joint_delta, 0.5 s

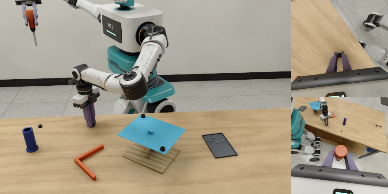R joints 128 77 -102 82 -48 99 122, 433 -377 1134, 17 62 -77, 97 -26 0, 37. L joints 72 42 -92 118 -107 88 16, 357 166 775, -4 6 -100, -87 -50 1, 17. Torso joints 323. Base. Camera 700 1163 1503, -47 -73 -50, -84 54 0

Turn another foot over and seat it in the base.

R501500501500500501501491 L510508509514513512505483 B500500500
